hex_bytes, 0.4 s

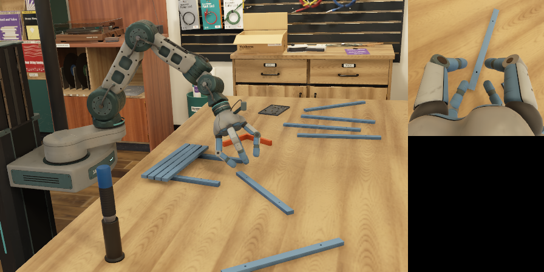R 96 568 1435, 35 78 -51, -92 38 -6, 58, tips 0 -39 157, 39 0 157, 0 39 157, -39 0 158. Base. Camera 1400, -2 32 95, 100 5 0

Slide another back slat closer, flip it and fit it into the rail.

85C7D484876D6B6230A24800800800800800800800800800800800800800800800
